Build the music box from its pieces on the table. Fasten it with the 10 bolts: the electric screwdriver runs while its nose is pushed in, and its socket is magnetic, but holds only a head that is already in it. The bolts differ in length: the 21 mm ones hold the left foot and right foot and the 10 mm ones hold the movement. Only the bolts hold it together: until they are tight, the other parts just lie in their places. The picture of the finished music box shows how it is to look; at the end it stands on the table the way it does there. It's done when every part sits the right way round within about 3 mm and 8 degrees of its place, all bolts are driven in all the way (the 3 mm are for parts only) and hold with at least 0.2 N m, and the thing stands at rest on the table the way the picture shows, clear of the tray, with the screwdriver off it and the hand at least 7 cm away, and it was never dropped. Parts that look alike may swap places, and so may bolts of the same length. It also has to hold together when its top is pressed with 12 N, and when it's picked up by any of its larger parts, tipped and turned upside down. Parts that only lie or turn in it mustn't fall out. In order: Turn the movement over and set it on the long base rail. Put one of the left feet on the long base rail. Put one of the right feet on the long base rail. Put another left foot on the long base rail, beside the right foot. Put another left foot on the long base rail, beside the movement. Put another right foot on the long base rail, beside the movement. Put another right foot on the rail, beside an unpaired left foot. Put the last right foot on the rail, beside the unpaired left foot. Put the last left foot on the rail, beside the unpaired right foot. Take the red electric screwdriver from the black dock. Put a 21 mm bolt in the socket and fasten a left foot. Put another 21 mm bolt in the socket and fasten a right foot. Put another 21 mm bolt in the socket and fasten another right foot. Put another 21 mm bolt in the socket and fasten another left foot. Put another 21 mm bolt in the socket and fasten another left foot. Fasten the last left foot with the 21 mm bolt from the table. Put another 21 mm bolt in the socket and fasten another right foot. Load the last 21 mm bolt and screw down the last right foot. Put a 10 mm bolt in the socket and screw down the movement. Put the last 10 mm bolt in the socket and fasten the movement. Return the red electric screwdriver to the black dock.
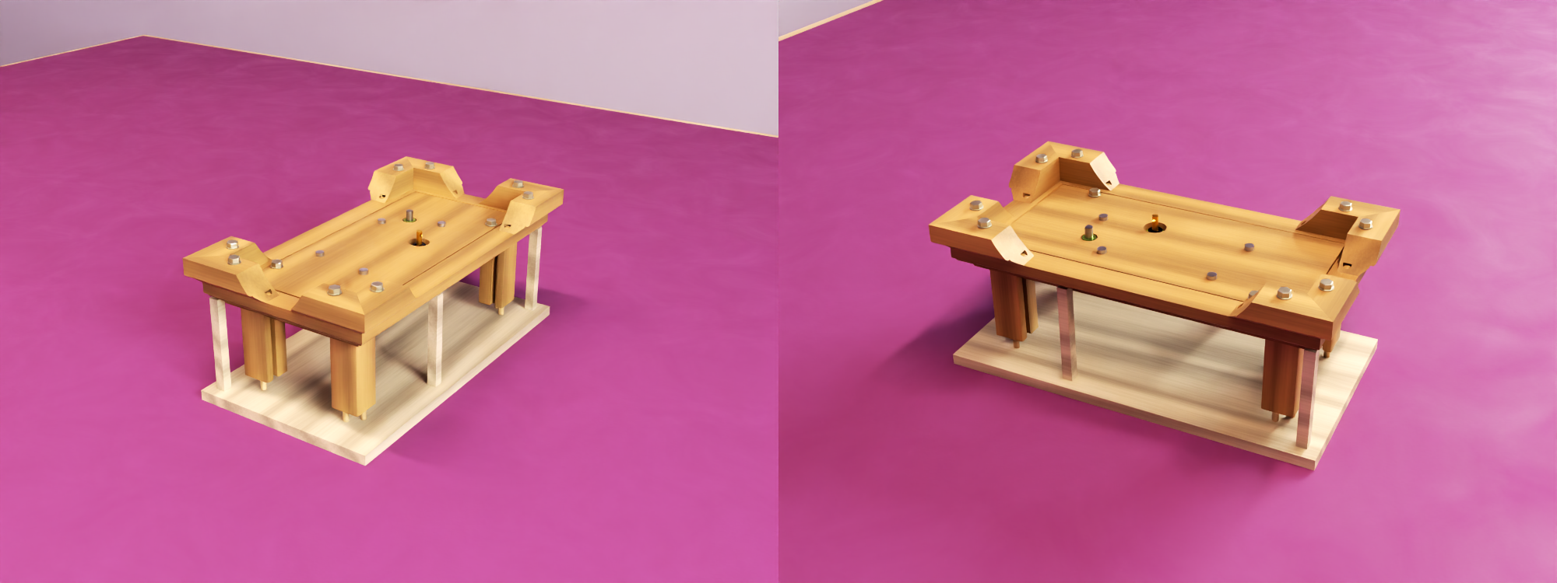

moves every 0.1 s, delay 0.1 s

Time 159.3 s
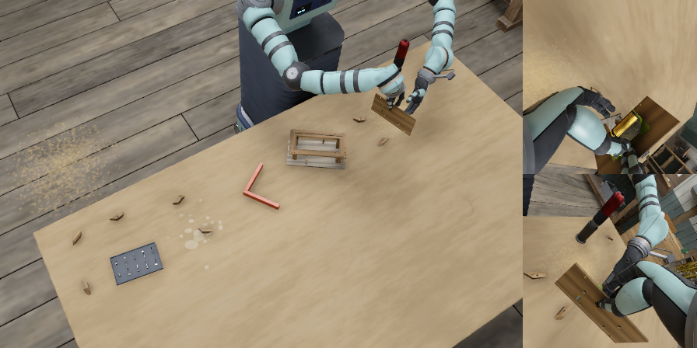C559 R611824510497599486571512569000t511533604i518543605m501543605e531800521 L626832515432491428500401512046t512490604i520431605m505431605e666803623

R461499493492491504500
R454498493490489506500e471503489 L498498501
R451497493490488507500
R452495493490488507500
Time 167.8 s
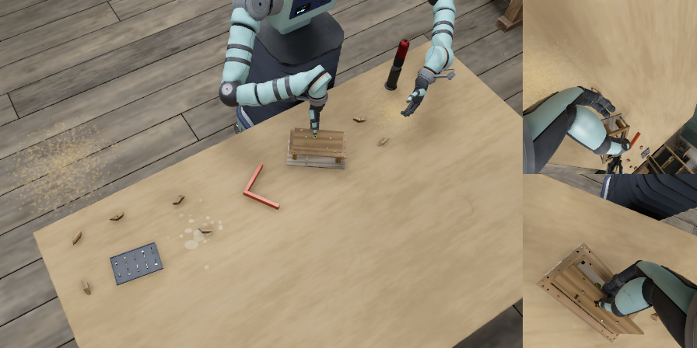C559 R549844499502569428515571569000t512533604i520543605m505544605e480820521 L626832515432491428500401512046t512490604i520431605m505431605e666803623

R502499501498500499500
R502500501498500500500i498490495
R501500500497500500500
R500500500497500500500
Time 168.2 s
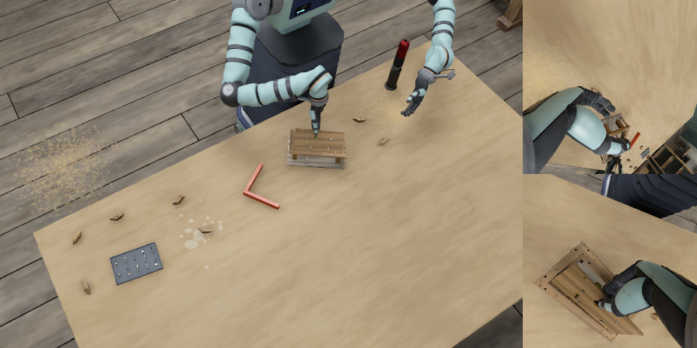C559 R550845499502568427515572568000t512533604i520543605m505544605e481821521 L626832515432491428500401512046t512490604i520431605m505431605e666803623

R499499500498499500500
R500499500
hold
Rt504523490
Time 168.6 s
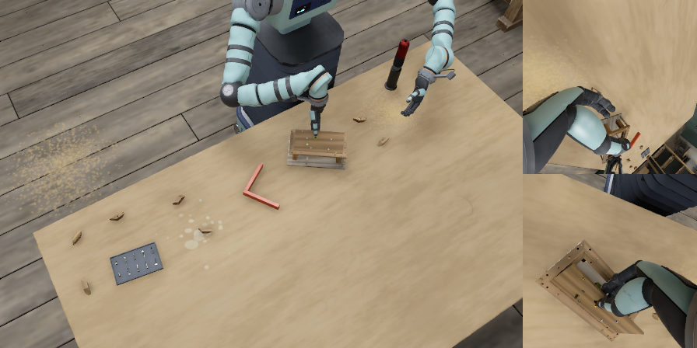C559 R550845498503566425515574566000t512533604i521542605m505544605e481822522 L626832515432491428500401512046t512490604i520431605m505431605e666804623

hold
Rt504521491i497491496m499488493
R499497499503500502500t502510496i498496498m500494497
R499496496508500504500t499500500i499500500m499500500
R499499493512500506500t500499500i500501500m499501500
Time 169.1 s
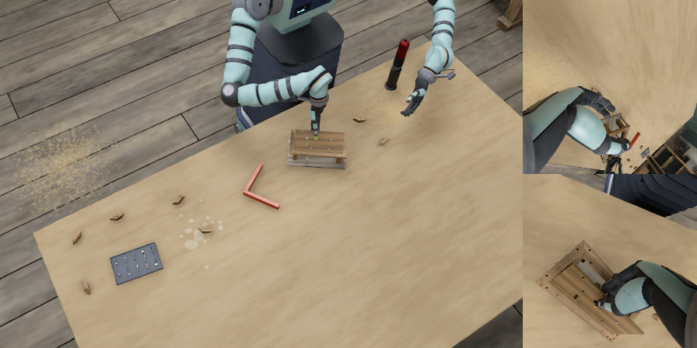C559 R550845498502567426514573567000t513533604i521543605m506544605e481821521 L626832515432491428500401512046t512490604i520431605m505431605e666804623

R500503489513500507500t500501500i500499500m499500500
R500505492513500505500t500500499i500500499m500500499e513495495
R500504499512499502500i500500499
R500502504511500500500t500494499i501509500m500507499
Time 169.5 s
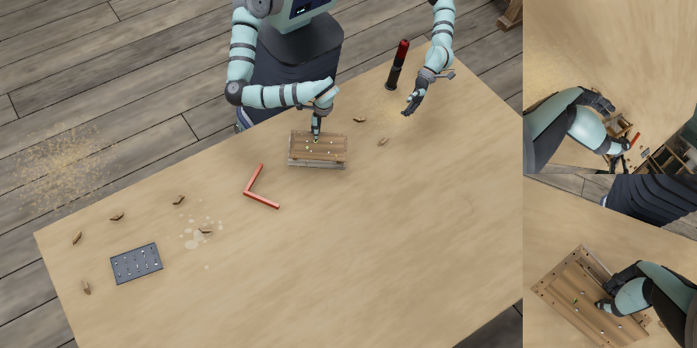C559 R550847495495580440508560580002t513531604i521545606m505546606e485816518 L626832515432491428500401512046t512490604i520431605m505431605e666804623

R499502505510500499500t500486500i500513499m500515499
R499502504510500499500t500477500i499519499m500521499
R500502502509500499500t500469500i499518500m500526499
R499503499507500499500t500462499i500517501m499529498
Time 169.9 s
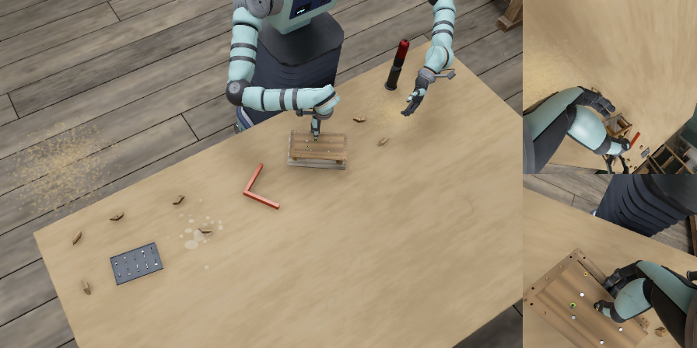C559 R550849497496589454508546589018t513527602i521558605m505557604e486815517 L626832516432491428500401512046t512490604i520431605m505431605e666804623

R498505495504500500500t500458497i500521500m499530496
R497507491t501456494i499521499m500526496
R497509488t501459492i499524498m501502502
R498502490t500482495i499510499m501490504
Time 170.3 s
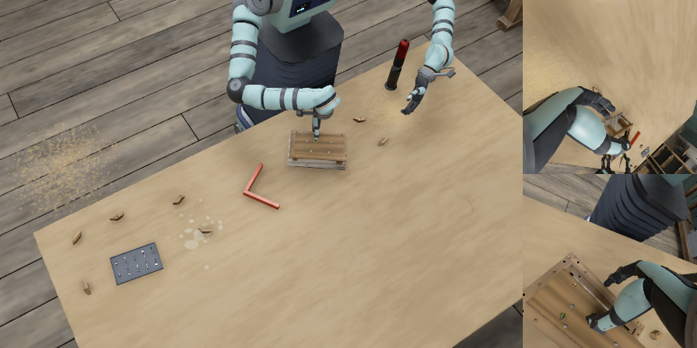C559 R550848498497591459508541591075t513496604i520575606m504592601e487814517 L626832517432491428500401513046t512490604i520431605m505431605e665804623

R498487499t499512504i500498501m501488504
R498480505t498517505i501494502m500493502
R499479507
R500485504t500510502i500497500
